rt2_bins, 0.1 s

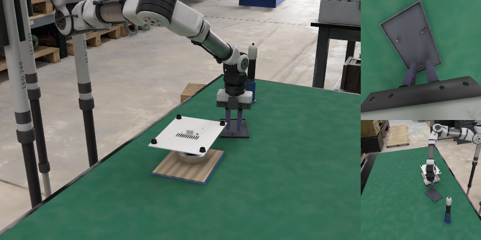R 708 194 31, 0 0 -100, 97 24 0, 24. Base. Camera 1208 -1126 670, -43 81 -40, 88 47 -1

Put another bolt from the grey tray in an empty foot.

0 128 128 126 128 128 128 211 128 128 128
